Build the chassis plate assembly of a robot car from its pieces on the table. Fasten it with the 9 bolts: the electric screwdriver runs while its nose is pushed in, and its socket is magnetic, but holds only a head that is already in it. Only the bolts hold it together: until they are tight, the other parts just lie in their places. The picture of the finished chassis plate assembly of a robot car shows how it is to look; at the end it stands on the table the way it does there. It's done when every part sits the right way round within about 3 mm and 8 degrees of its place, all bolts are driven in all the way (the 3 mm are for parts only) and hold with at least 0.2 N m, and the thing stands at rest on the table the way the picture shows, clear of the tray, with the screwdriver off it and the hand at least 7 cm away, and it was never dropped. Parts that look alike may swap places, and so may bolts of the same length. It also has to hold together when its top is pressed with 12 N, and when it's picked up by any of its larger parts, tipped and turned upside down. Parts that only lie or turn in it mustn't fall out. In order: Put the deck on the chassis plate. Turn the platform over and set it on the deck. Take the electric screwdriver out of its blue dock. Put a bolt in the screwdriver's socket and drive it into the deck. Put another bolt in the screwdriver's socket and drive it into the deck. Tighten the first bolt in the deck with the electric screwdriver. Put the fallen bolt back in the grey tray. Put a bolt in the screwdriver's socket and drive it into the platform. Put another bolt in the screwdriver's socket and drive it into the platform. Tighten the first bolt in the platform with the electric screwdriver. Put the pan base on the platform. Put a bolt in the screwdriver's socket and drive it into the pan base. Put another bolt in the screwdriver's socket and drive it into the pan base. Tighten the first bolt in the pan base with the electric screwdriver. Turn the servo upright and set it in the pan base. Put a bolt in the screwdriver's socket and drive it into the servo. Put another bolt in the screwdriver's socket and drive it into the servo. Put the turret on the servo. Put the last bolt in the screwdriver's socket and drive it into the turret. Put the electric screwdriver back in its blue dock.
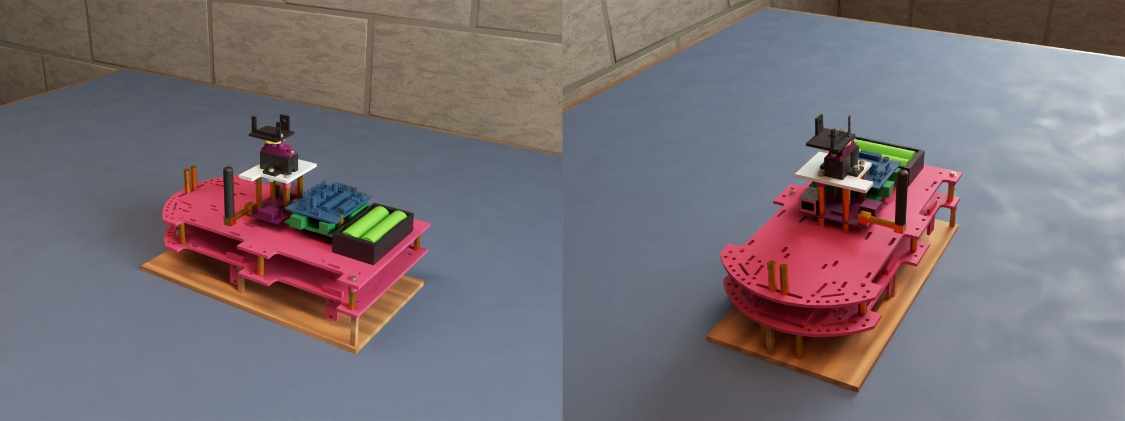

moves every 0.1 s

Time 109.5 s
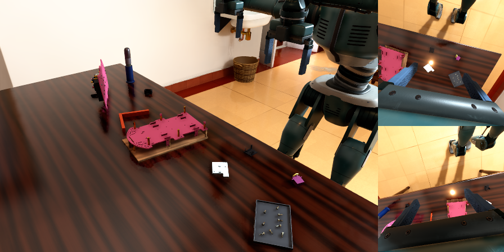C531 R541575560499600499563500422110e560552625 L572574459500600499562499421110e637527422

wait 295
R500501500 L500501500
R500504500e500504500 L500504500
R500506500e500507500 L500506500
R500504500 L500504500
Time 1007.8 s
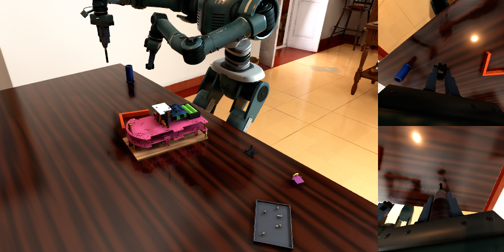C531 R400598615500600501414500552031e435558680 L456619590474596502488499401018e507581525

B500528500
B500531500
B500533500
B500534499
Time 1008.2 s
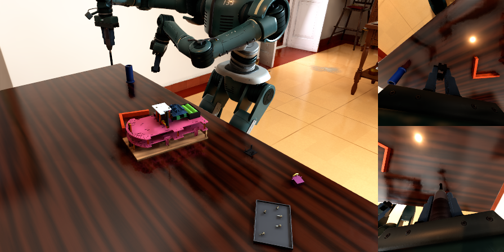C531 R408598605500600501414500552031e444558670 L464619580474596503488499401018e515581515

B500536499
B501538499
B501539500
B500539500
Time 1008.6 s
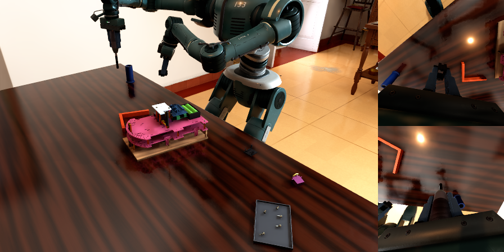C531 R418598592500600501415500552031e454558657 L474619568474596503488499401018e524581502

B500539500
B500538499
B500538499
B500537500
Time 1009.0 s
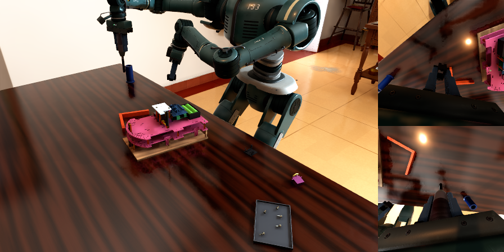C531 R428598579500600501415500552031e464558644 L484619555474596503488499401018e535581489

B500536500
B500534500
B500533499
B500530499
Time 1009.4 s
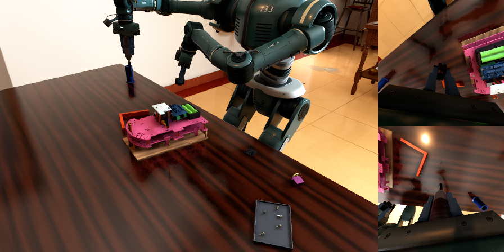C531 R438598568500600501415500552031e473558632 L494619543474596503488499401018e544581477

B500528500
B500525500
B500522500
B500518500
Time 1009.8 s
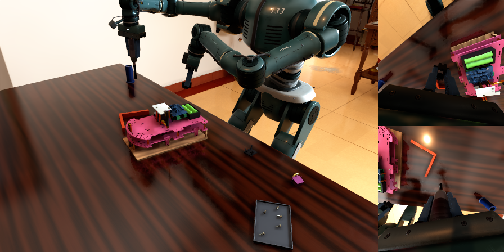C531 R445598559500600501415500552031e480558624 L501619534474596503488500401018e551581468

B500515500
B500511499
B500508499
hold
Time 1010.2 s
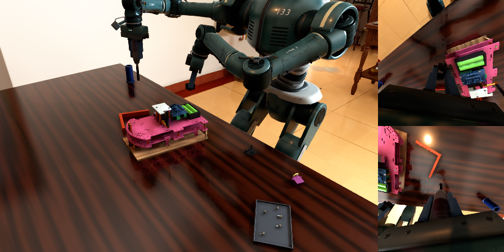C531 R448598555500600501415500552031e484558620 L504619530474596503488500401018e554581464

hold
hold
hold
hold
hold
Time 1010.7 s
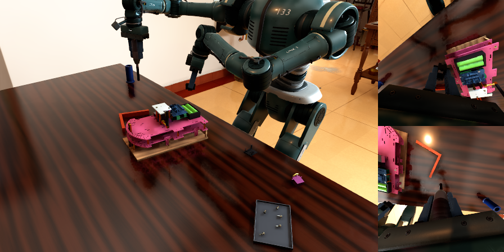C531 R448598555500600501415500552031e484558620 L504619530474596503488499401018e554581464

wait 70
L500499499
L496496494500497500500
L490491486500493500500
L483487476500488499500
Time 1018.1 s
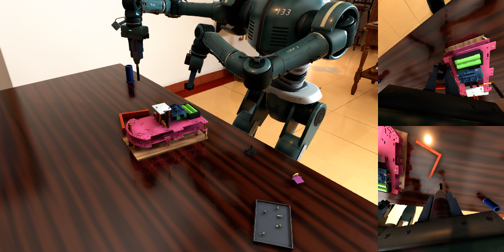C531 R448598555500600501415500552031e484558620 L502617527474596502493500400018e554580463

L477485468500484499500
L472488461500481499500e500491493
L469493457500480500500
L469501457500479500500
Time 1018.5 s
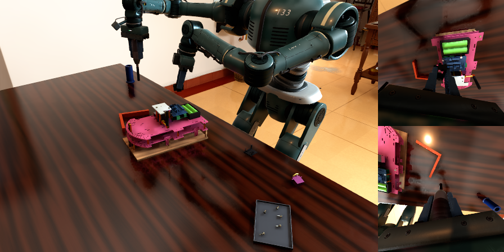C531 R448598555500600501415500552031e484558620 L490613511476597495519500402018e554576460

L471506459499480501500
L475511466499483501500
L481513473499487501500e500504503
L486511481500491501500
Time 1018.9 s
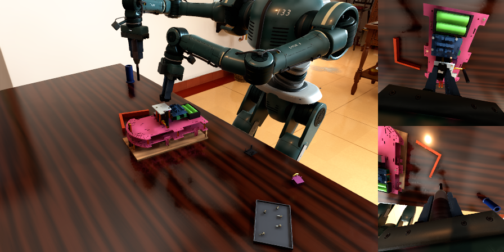C531 R448598555500600501415500552031e484558620 L480616496478597488544499410018e553575461

L491507487500494501500
hold
L499501498
L500500500
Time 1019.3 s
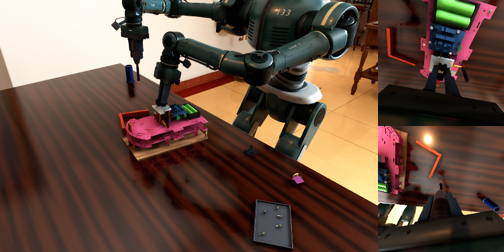C531 R448598555500600501415500552031e484558620 L477618493477597487548500412018e553576461

hold
hold
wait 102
L502500498500499500500
L503500495
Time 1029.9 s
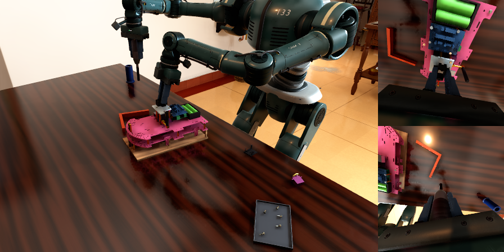C531 R448598555500600501415500552031e484558620 L477618493477597487549500413018e553576461

L503500495
hold
hold
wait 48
L500501500
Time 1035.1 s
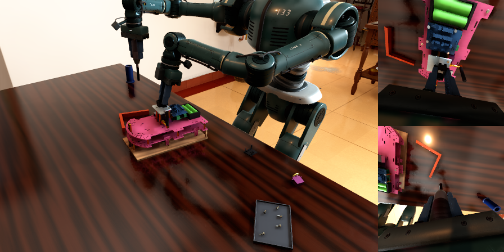C531 R448598555500600501415500552031e484558620 L478618491478597487549500413018e554576460

L500503500
L501505500499500501500
L501505501
L501505501
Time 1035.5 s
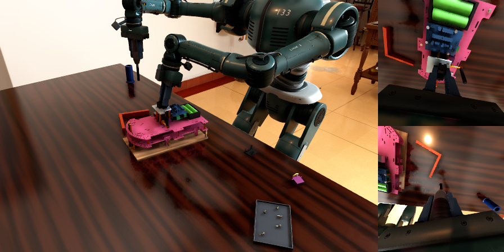C531 R448598555500600501415500552031e484558620 L478620492477596486549499413018e554577460

L500504500
hold
L500501500
L500501500
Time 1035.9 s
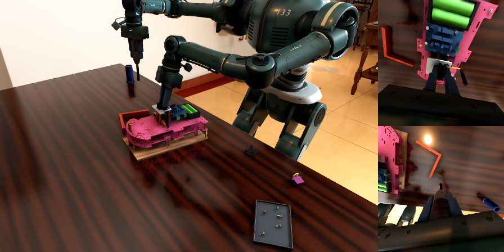C531 R448598555500600501415500552031e484558620 L478621492477596486549499413018e554577460

L500502500
hold
L500502500
hold
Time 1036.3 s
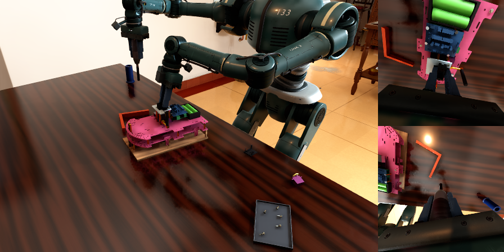C531 R448598555500600501415500552031e484558620 L478621492477596486549499413018e554577460

hold
L500501500
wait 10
Le497462490
hold
hold
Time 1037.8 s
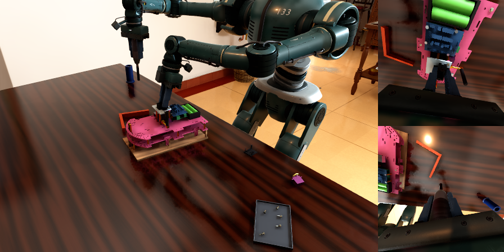C531 R448597555500600501415500552031e484558620 L478621491476596485549499413018e553567457

hold
hold
hold
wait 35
L500501500500500500514
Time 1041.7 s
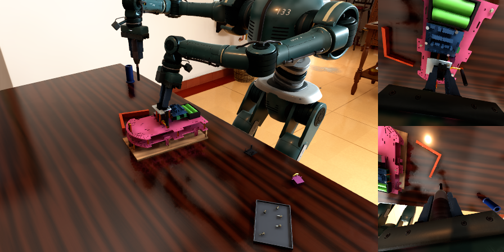C531 R448598555500600501415500552031e484558620 L478621492477596486549499413018e554568457

L500501500500500500509
L500500500
hold
hold
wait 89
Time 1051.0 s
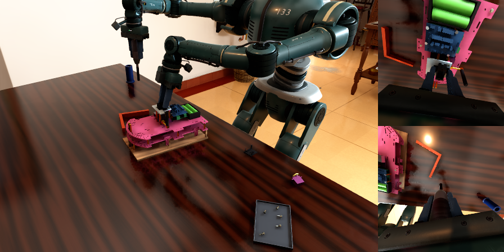C531 R448598555500600501415500552031e484558620 L478622492477596486549499413027e554568457

L502494500
L504487501
L506480500501498500500
L509478498502495500500
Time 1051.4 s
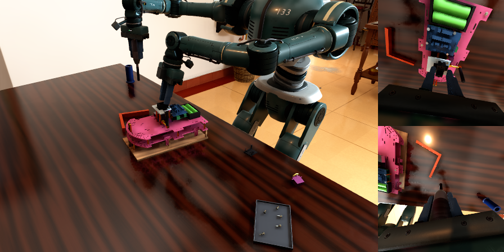C531 R448598555500600501415500552031e484558620 L480617492477596486550500413027e554565456

L515484489504486501500
L521493478506475501482
R506499493 L524498470508468502500
R513499485 L525500468509465502500
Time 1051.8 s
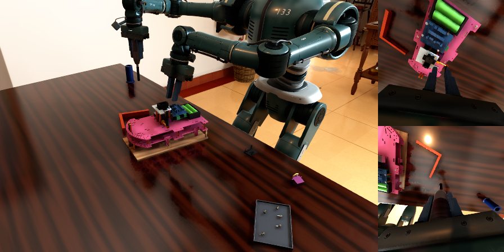C531 R449598554500600501415500552031e483558619 L488612484479597487575508434015e560565446

R521499474 L525501467509464501500
R528499466 L525501467508464501500
R533499460 L525500468508464501500e526511477
R535500459 L526501468508464501500
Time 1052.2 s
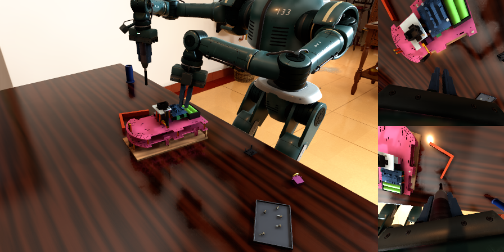C531 R460598541500600501415500552031e480559612 L499612470483598489597515484009e571569435

R535499458 L526501467507464501500
R534499458 L525500467507464501500
R534499457 L525500468507464500500
R535499458e493497459 L525500468506464500500
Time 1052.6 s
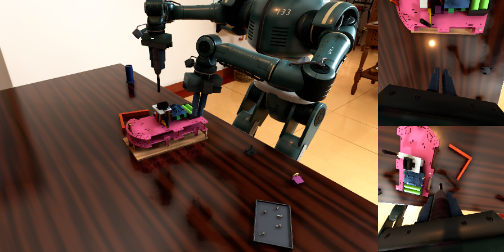C531 R475598522500600501415500552031e475560596 L510613456487599492591516538009e584572426

R535499458 L525500469506464500500
R534498458 L525500468506464500500
R534499458 L525500468505464500500e527507490
R534499458 L525500468505464500500
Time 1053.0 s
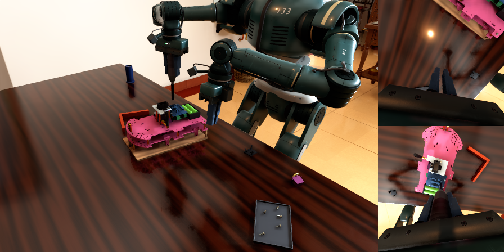C531 R490598504500600501415500552031e474559576 L521613442490599494558511580009e596574421

R534500458 L525502468505464499500
R534501458 L526504468504464499500
R534502459 L526511468504464499500
R534502459 L526518468504464499500
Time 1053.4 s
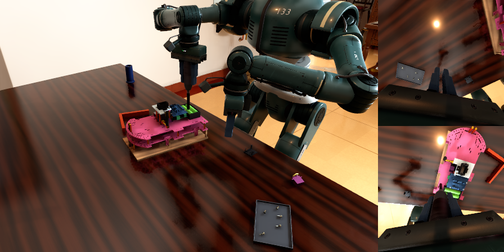C531 R504598486500600501415500552031e479559556 L532615428494600496508504600009e608576418

R535502459 L525526467503464499500
R535503459 L525532467503464499500
R531502464 L525536468503464499500
R525502469 L524536469502465499500
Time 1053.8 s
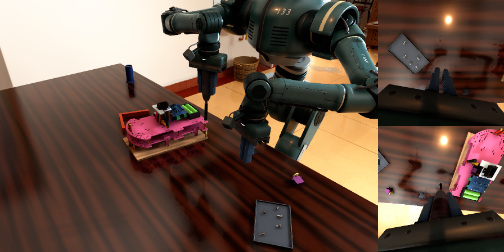C531 R519600469500600502415500552031e488558537 L543628414497600499456499590009e619580418

R518501477 L522535471502467498500
R512500485 L521534473502468498500
R506500492 L519530476501473499500
L516524481500478499500
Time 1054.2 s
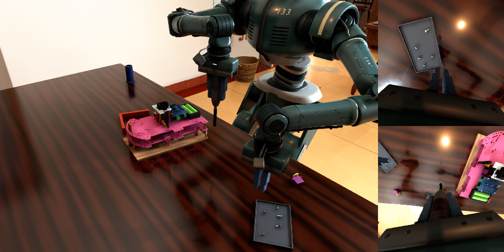C531 R525600462500600501415500552031e494557530 L552642403499600501420499560009e625584419

R501499500 L511517486500484499500
L508511491500490499500
L504506495500495500500
hold
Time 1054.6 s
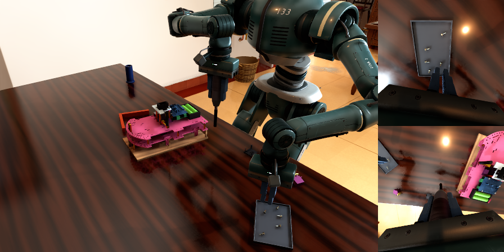C531 R525600461500600501415500552031e494557530 L555648398500600501411500545009e627585420

hold
hold
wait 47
L501500501
L503500503
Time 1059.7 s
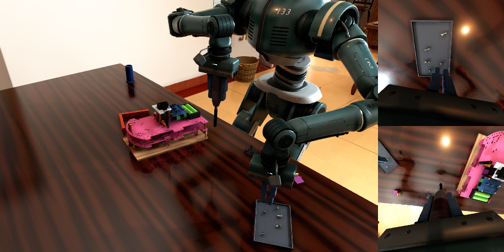C531 R525600461500600501415500552031e494557530 L555648398500600501411499545009e627585420

L504500504
hold
hold
hold
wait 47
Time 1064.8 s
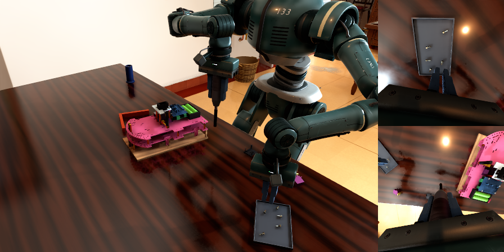C531 R525600461500600501415500552031e494557530 L556648399500600501411499545009e628585420

L500502500
L500510500
L500516500
L500517501
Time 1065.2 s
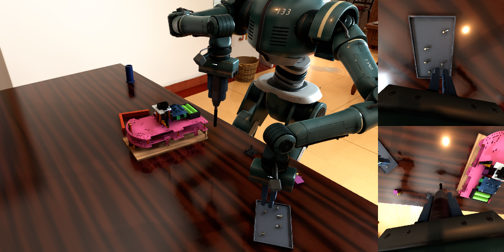C531 R525600461500600501415500552031e494557530 L556653399500600501411499545009e627586420

L500513501
L500506500
hold
L500500500
hold
L500500500
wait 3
L500500500
L500502500
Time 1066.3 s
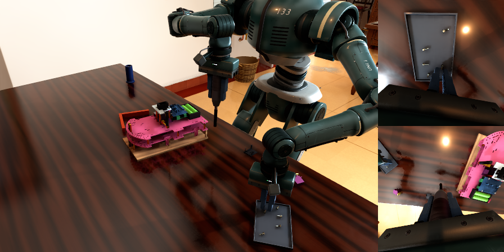C531 R525600461500600501415500552031e494557530 L556655399500600501411499545009e627587421

L500503500
L500504500
L500504500
L501504500
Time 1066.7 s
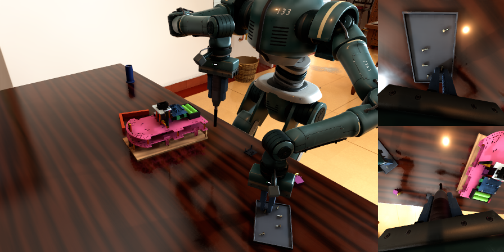C531 R525600461500600501415500552031e494557530 L556657399500600501411499545009e626588421

L501503500
L500504500
L500500500
hold
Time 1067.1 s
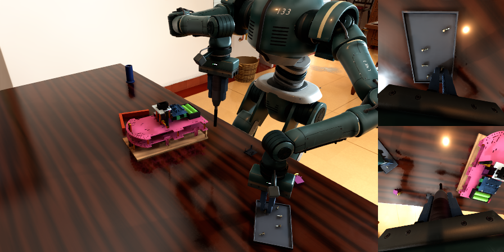C531 R525600461500600501415500552031e494557530 L556657399500600501411499545009e626588421

hold
hold
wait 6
L500500500500500500491
hold
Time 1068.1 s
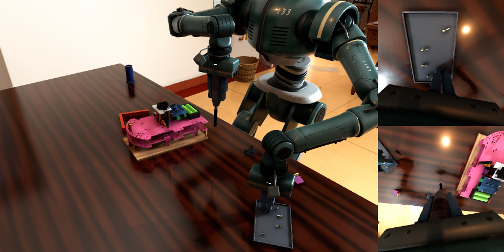C531 R525600461500600501415500552031e494557530 L556657399500600501411499545002e626588421

hold
hold
hold
hold
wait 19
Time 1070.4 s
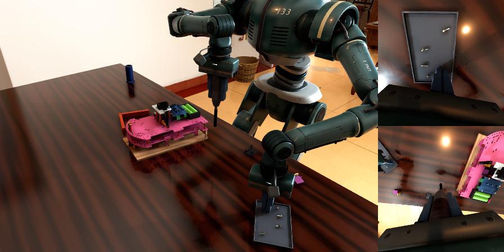C531 R525600461500600501415500552031e494557530 L556657399500600501411499545002e626588421

L501498500
L501488500
L499478502500502501500
L494472511503509506500
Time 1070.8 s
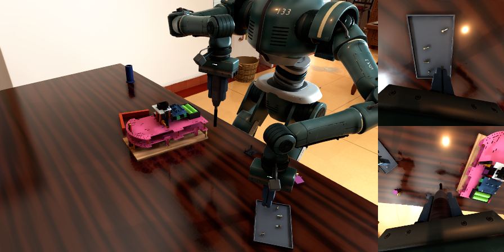C531 R525600461500600501415500552031e494557530 L556651400498600501412498548002e628586421

L490474521506517512500
L486483530508523518500
L484492535508526522500
L483496536506527524500
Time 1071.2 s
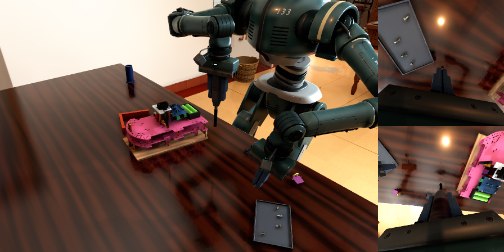C531 R525600461500600501415500552031e494557530 L550644413474595517438471573002e636584421

L483496535503527526500
L483495535501526527500
L484494535500525528500
L484494535498523529500
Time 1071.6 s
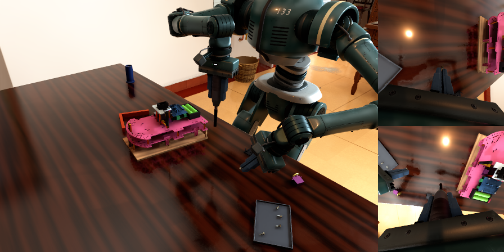C531 R525600461500600501415500552031e494557530 L543642428448579533485454588002e644586423

L484494535496521530500
L484494535494520531500
L484493535493518532500
L485492536492516533500
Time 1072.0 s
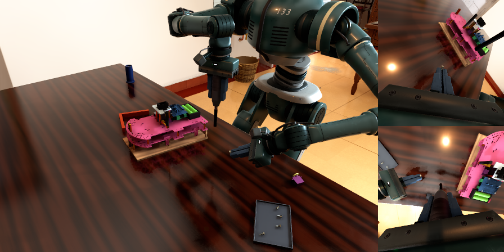C531 R525600461500600501415500552031e494557530 L536639443428553545530466589002e648593428

L486492535491514533500
L486493531490511531500
L487493527491507526500
L485493523494505518500
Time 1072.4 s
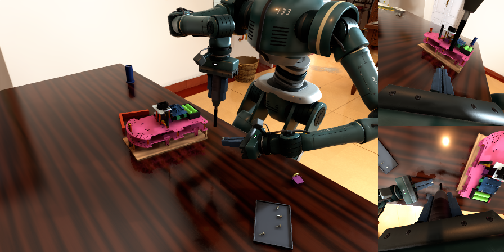C531 R525600461500600501415500552031e494557530 L530636456418527550551495586002e648607439

L483493519496503511500
L484494513498501505500
L489496509
L494497504
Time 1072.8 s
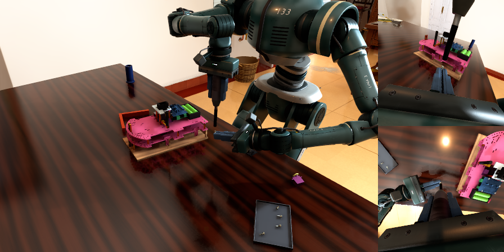C531 R525600461500600501415500552031e494557530 L524634461417522551553500585002e644612442

hold
hold
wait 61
R500503500
R500508500
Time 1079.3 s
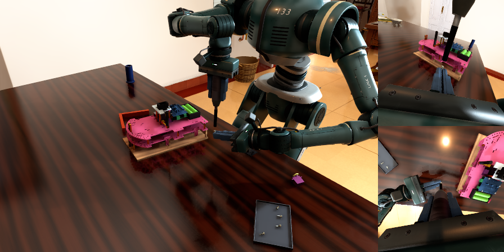C531 R525601461500600501415500552031e494558530 L524634461417522551553500585002e643612442

R500511500
R500510500
R500509500
R500507500
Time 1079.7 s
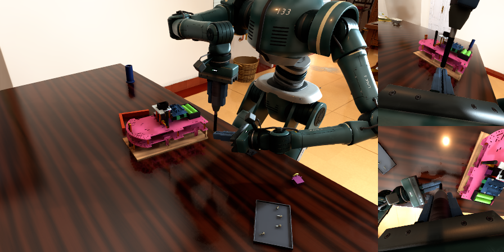C531 R525605461501600501415500552031e494560530 L524635461417523551553500585002e643612442

R500507501
hold
hold
R500503500
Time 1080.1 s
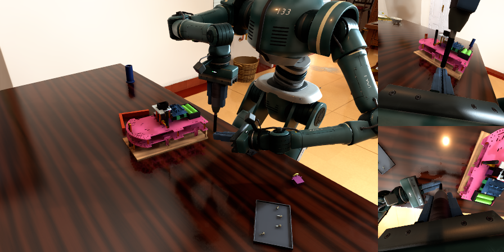C531 R525606462500600501415500552031e494560530 L524635461417524551553500585001e643612442

R500504500
R500504500
hold
R501504500
